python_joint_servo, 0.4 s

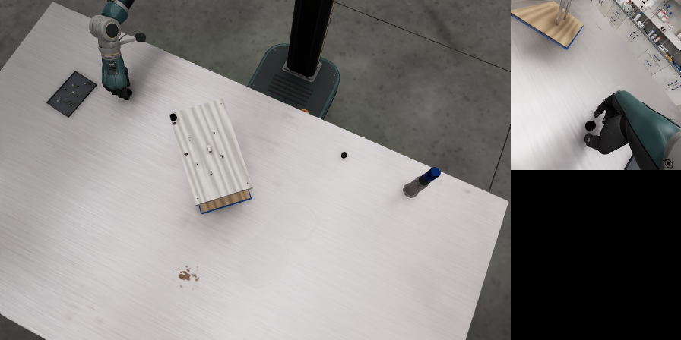R joints 26 54 -24 69 82 -54 -42, 568 -411 19, 0 0 -100, 87 50 0, 22, tips 15 22 125, 15 72 126, 6 44 74, -10 40 66, -22 39 59. Torso joints 695. Base. Camera 1006 275 1310, -28 -13 -95, -44 90 1
arm.servo_j([0.454, 0.942, -0.426, 1.204, 1.423, -0.950, -0.735])
arm.gripper.move(0.022)
arm.move_thumb(0.015, 0.022, 0.125)
arm.move_index(0.015, 0.072, 0.126)
arm.move_middle(0.006, 0.044, 0.074)
arm.move_ring(-0.010, 0.040, 0.066)
arm.move_little(-0.022, 0.039, 0.059)
torso.move(0.695)
base.move(0.000, 0.000, 0.000)

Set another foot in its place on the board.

arm.servo_j([0.452, 0.938, -0.426, 1.199, 1.423, -0.945, -0.740])
arm.gripper.move(0.009)
arm.move_thumb(0.015, 0.031, 0.125)
arm.move_index(0.016, 0.064, 0.126)
arm.move_middle(0.006, 0.043, 0.074)
arm.move_little(-0.021, 0.040, 0.058)
